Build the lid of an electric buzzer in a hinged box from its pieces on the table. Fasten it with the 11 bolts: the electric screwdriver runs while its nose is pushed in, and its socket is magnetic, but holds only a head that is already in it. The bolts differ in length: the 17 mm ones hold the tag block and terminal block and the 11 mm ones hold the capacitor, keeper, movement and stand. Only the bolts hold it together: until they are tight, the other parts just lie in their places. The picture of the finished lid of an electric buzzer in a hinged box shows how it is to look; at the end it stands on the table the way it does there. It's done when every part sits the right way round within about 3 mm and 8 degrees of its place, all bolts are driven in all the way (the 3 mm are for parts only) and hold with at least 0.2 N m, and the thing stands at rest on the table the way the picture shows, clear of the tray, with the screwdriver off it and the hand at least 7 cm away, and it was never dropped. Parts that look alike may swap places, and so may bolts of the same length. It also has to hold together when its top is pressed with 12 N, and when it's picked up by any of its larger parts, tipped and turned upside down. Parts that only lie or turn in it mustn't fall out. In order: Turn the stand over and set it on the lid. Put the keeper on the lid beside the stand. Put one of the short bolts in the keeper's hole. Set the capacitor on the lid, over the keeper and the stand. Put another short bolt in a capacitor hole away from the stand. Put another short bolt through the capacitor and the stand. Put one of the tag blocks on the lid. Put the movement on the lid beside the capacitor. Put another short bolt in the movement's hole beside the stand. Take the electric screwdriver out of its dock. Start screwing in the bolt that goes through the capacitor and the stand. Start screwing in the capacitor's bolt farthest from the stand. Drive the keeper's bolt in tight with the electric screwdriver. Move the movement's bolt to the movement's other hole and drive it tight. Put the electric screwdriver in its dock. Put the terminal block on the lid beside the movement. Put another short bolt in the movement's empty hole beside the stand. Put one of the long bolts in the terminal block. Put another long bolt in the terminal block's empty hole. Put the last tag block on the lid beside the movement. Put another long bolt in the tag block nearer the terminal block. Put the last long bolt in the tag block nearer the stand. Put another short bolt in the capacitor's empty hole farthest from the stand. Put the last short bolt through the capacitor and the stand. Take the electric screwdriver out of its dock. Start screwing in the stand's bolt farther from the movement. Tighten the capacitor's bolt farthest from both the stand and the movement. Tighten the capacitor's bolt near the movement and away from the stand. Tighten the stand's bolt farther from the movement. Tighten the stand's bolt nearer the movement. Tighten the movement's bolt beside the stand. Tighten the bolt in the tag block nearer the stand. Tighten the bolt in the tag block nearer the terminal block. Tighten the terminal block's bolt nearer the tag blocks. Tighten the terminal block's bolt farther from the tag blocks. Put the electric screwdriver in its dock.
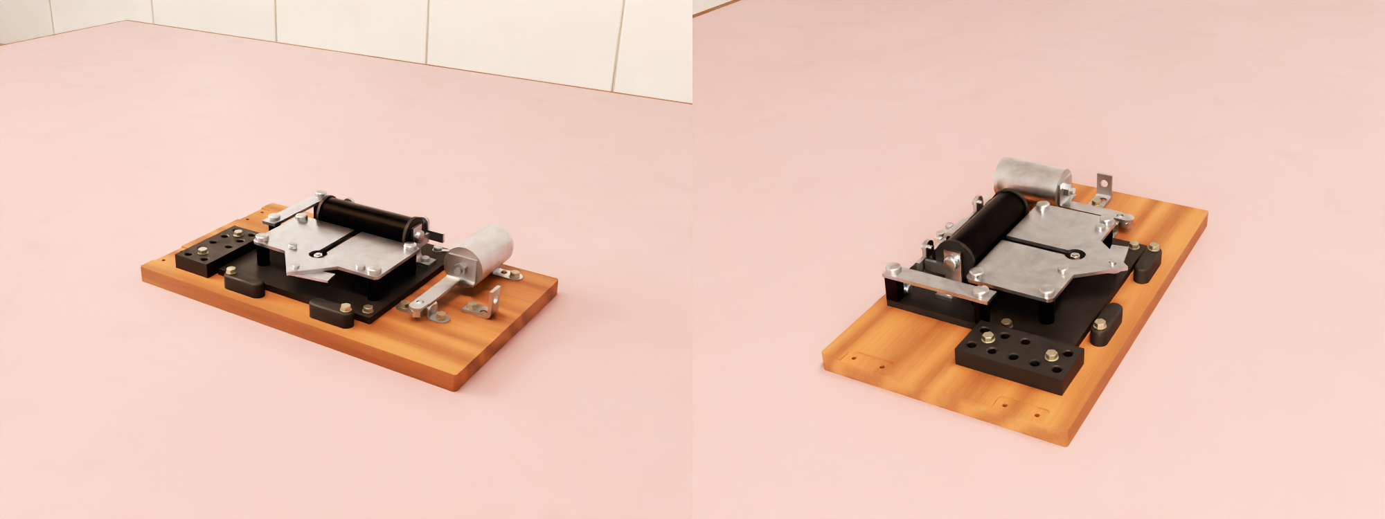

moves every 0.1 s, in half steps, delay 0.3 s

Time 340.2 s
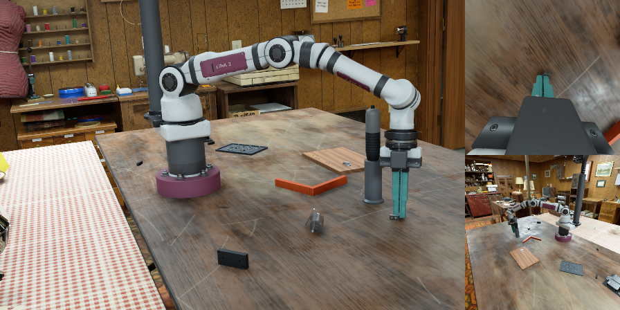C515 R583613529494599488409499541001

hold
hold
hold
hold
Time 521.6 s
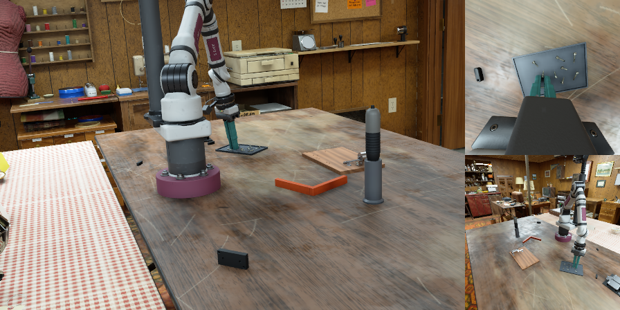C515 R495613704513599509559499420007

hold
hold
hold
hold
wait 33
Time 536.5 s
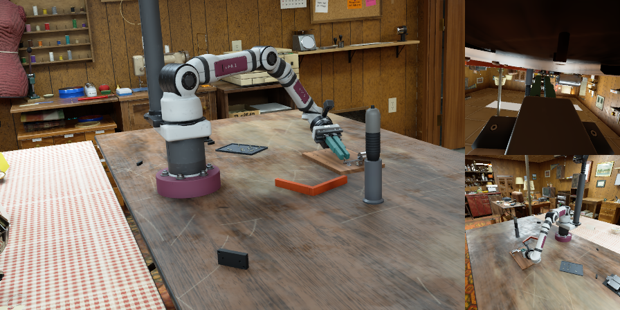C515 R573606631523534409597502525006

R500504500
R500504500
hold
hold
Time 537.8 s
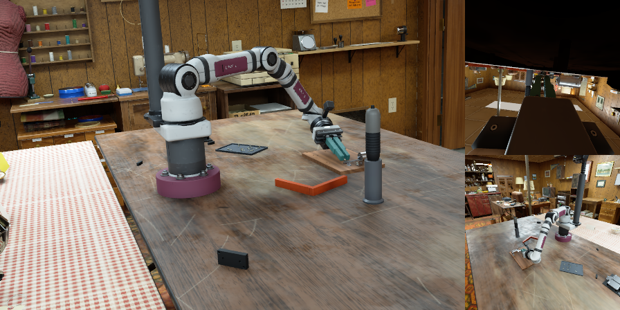C515 R573607631523534409597502525006

R501504502
R501504502
hold
hold
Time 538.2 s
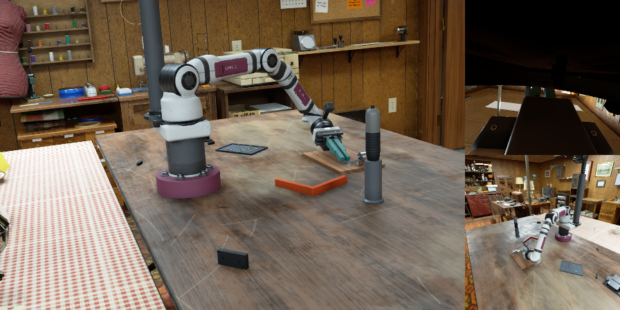C515 R573608631523534409597502525006

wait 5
R502502499502500499508
hold
hold
R500502500
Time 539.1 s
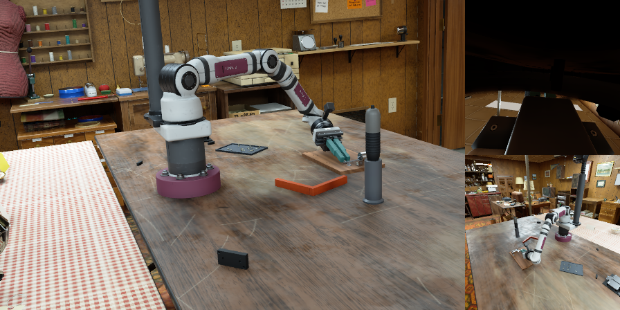C515 R573608631523534409597502525006

hold
hold
hold
hold
hold
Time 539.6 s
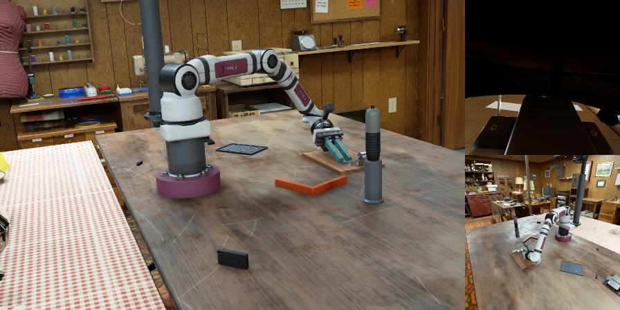C515 R573608631523534409597501525014

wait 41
R501498502
R500494503
R498488507
R492478513503502500500
R482468523504504499500
R462470546510510497500
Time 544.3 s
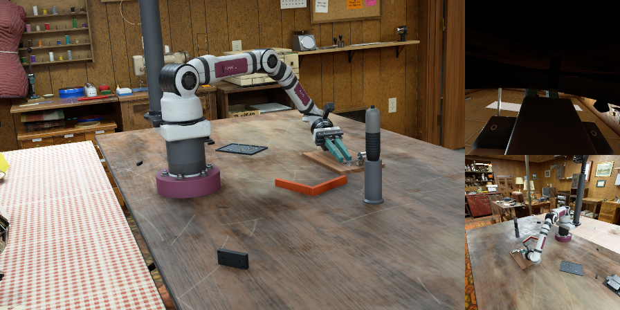C515 R573608631523534409597501525014

R443476564518514494520
R432484573522518493500
R430490574524520492500
R427492573527522493500
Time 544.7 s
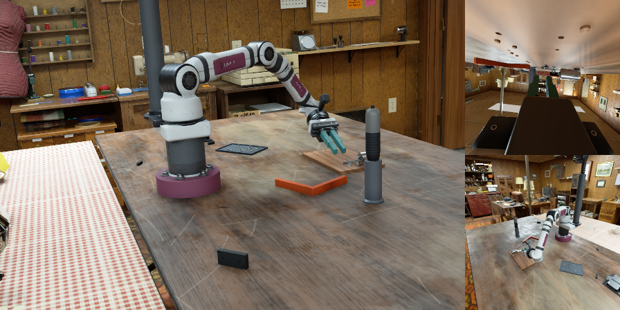C515 R569602637521538410597499522014

R426492572527524493500
R427494569527524493500
R425496567530524493500
R427498566530524493500
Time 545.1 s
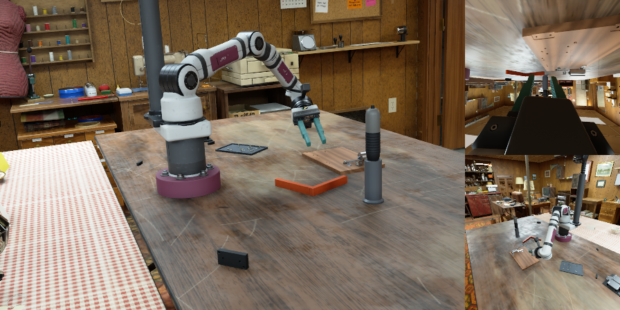C515 R554599653512553416599490509034

R427500569530526493500
R428500571531526492500
R428500571531524492500
R427502573531524492500
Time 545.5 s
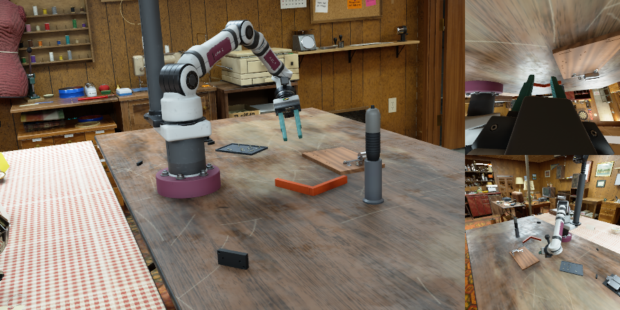C515 R538598668503569427598484490034

R428506578531524492500
R430510577530524493500
R430510574530524493500
R427506573530524493500
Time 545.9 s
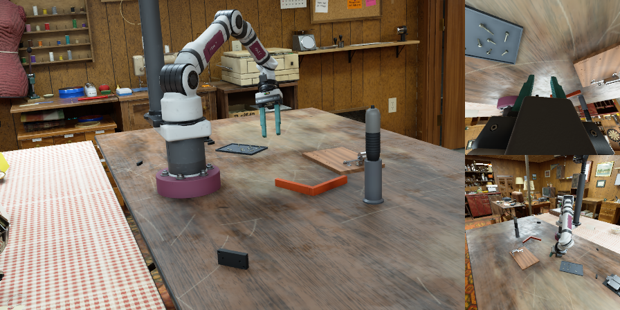C515 R523598683498583444594482469034

R426504575528522494500
R430504574527520493500
R433506571527520493500
R432508573526520495500
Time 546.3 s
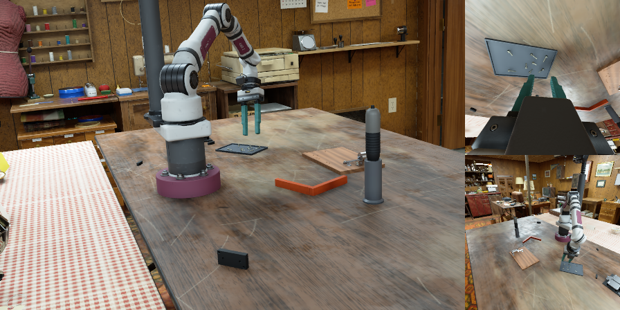C515 R507600699496593463586484451034

R429508572524518495500
R428512568524516495500
R432514560522514496500
R444514549518512497500
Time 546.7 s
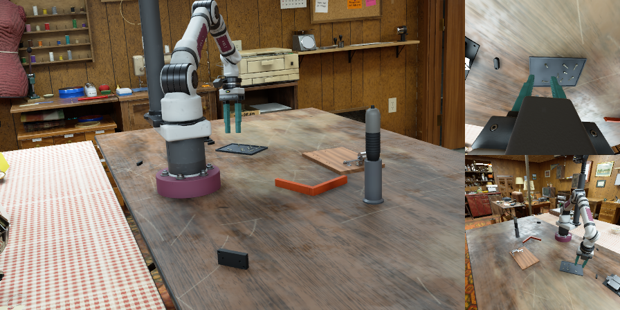C515 R493601715497598481577490437034

R456514538513510498500
R471514524509506498500
R482512513507504500500
hold
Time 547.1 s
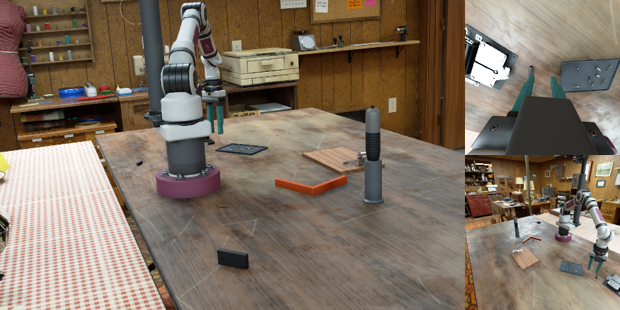C515 R479604727500600495570496428034

hold
hold
hold
hold
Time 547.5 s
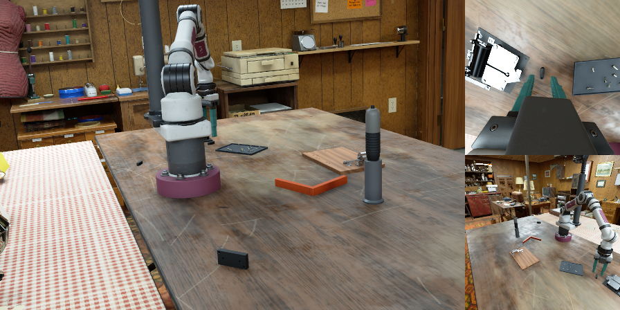C515 R474606730501600500567499426034

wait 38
R498500501500500500490
R498504501
R500510500
R501516502500502500500
R502522503
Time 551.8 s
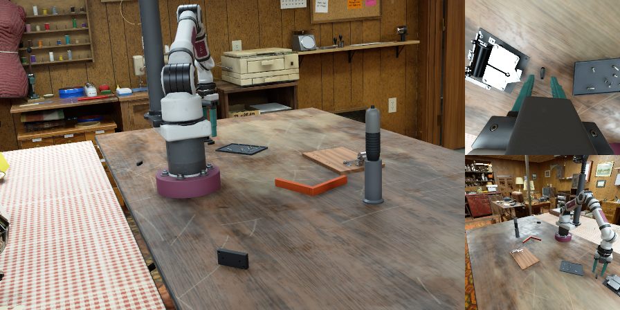C515 R474606731501600500567500426034

R500522503500502500500
R498518501
R499512498
R502506499
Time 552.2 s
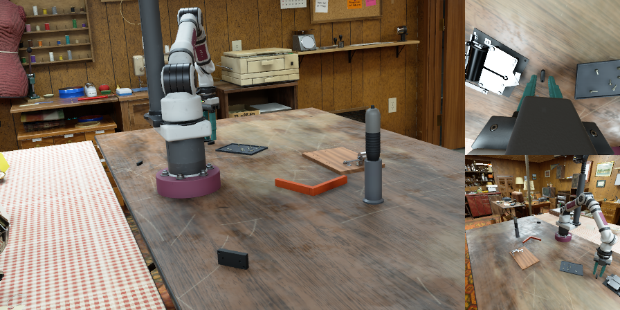C515 R474610731501600500566499425024

hold
R500502500
R500500500500500500484
R500500500
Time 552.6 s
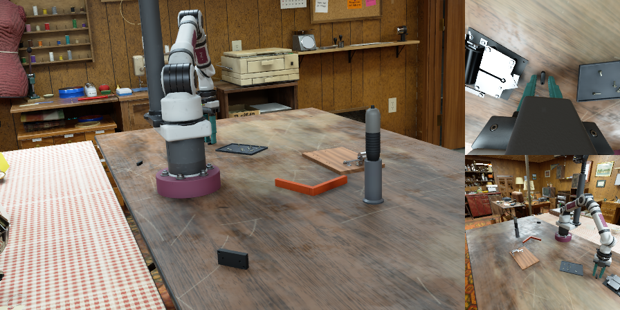C515 R474612731501600500566499425024

hold
hold
hold
hold
hold
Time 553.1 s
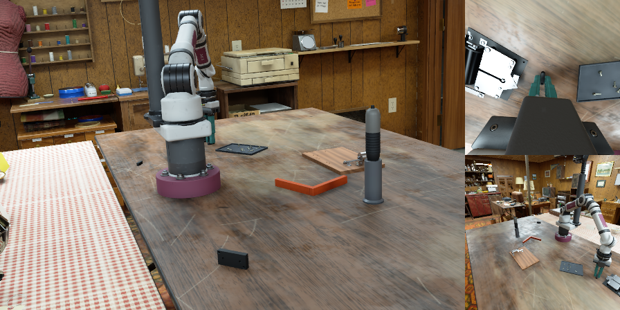C515 R474612731501600500566499425009

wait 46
R500498500
R500492500
R505484494500504500500
R520474483500510500500
R536472468500518500500
R553476454499528498500
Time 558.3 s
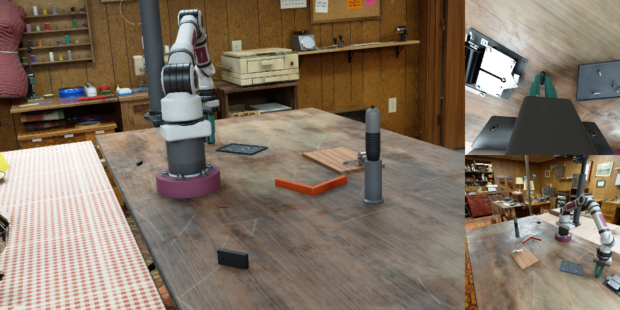C515 R474611731501600500566499425009

R567482443497534500500
R571484438497538500500
R569486439497538500500
R563490441497538500500
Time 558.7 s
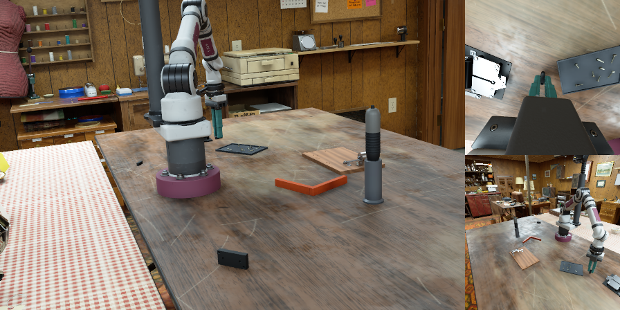C515 R483606723501600500553500415009

R560494443497538500500
R557496443499538498500
R556496444499538498500
R553496444497538500500
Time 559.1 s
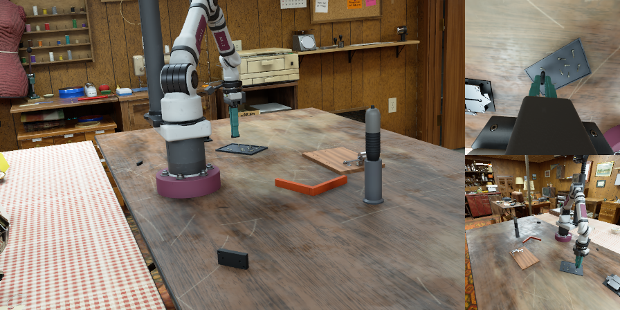C515 R498603710500600500527500404009

R551496445497538500500
R551498448497538500500
R552500449497538500500
R550500450499538498500
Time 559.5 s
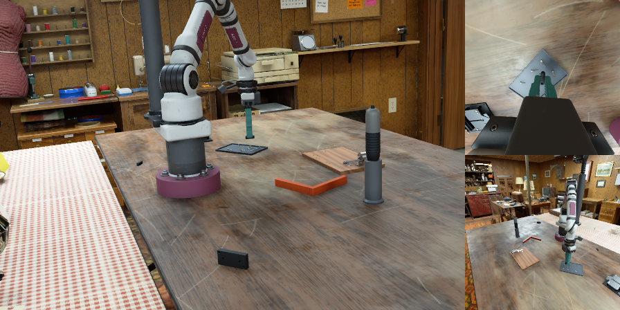C515 R510602699500600499499499400009

R549500452499538498500
R546502448497538500500
R546502448497538500500
R546500448499538498500
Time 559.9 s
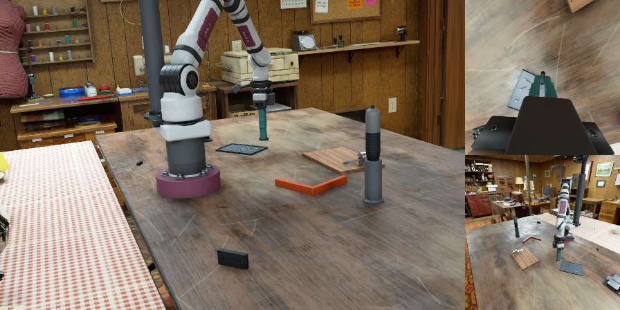C515 R519602689499600499474499403009

R548502450499538498500
R550504453499538498500
R551504458497538500500
R551506458497538500500
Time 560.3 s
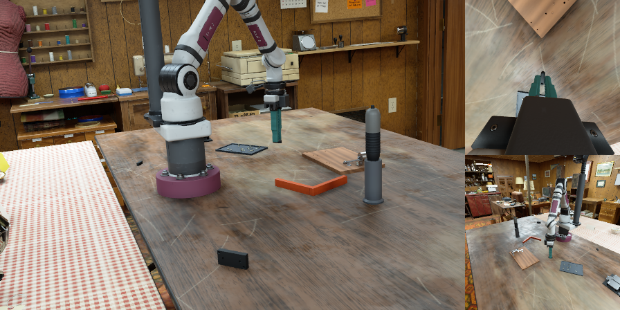C515 R531602677499600499445499416009

R550506453499538498500
R550506450499536498500
R549508452499536498500
R547510453499536498500
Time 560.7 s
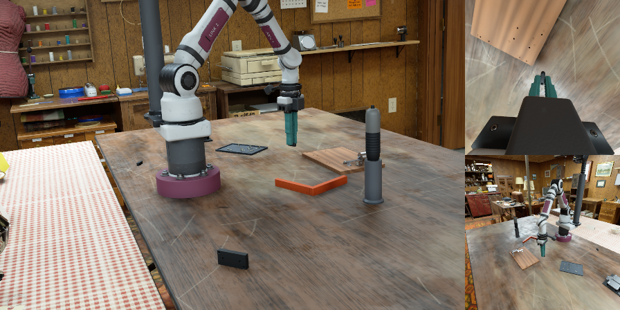C515 R542603667498600499424498435009

R544512458499532498500
R537514466497526500500
R528514474497520500500
R518512484499512498500
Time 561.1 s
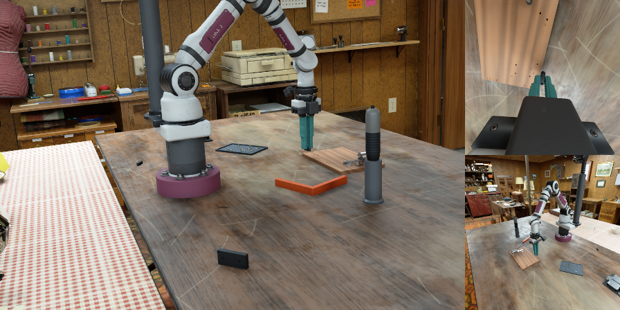C515 R552605657498600500410498457009

R510508493
R503504498499502498500
hold
hold
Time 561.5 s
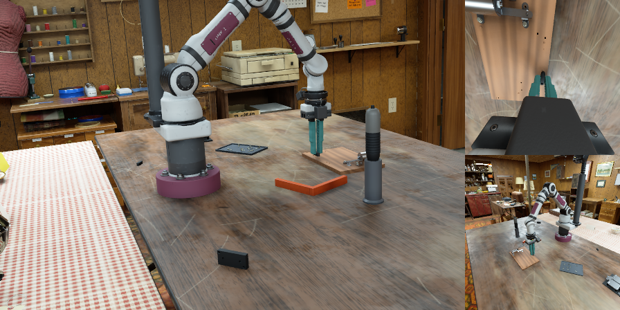C515 R557608652498600499405498469009

hold
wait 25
R500502500502500499500
R500504500500500497500
R500506500
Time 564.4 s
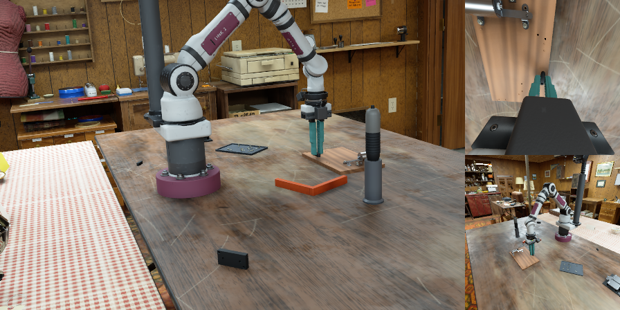C515 R557608652498600499405498469009

R500508500
hold
hold
R500502500
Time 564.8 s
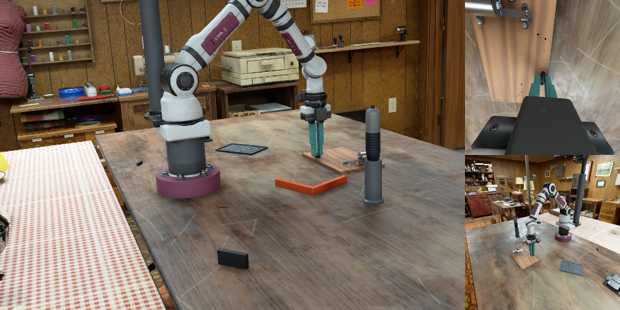C515 R557609652499600499405499469009

hold
hold
hold
hold
hold
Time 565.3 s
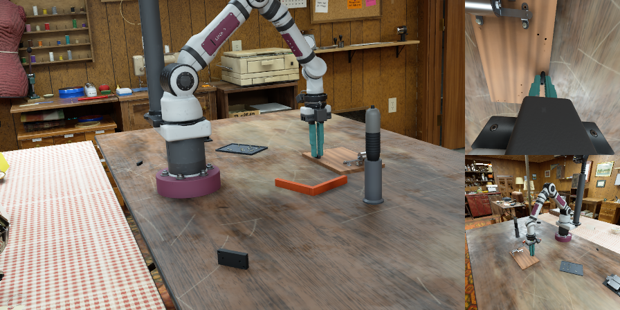C515 R558609652500600499405499469009

hold
hold
R499500498
R500502497
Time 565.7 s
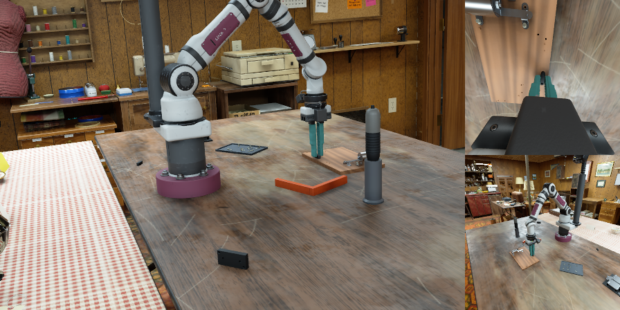C515 R558609652500600499405499469009

hold
R502502499
hold
R501502502
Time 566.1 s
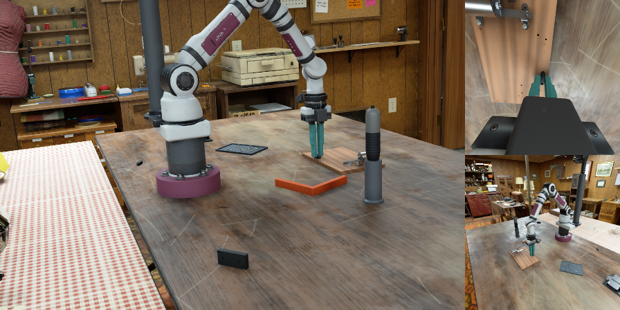C515 R558609652500600499405499469009

hold
R498500501
R498500501
hold
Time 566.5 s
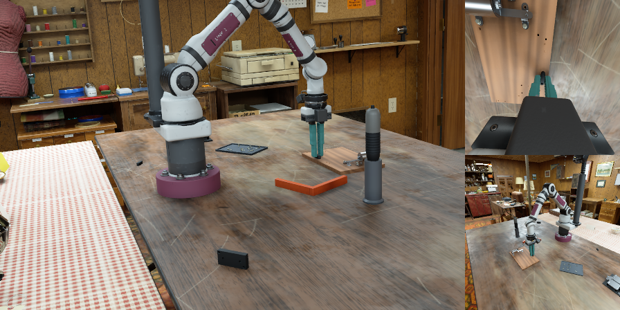C515 R558609652499600499405499469009

R497502500
hold
R499500498
hold
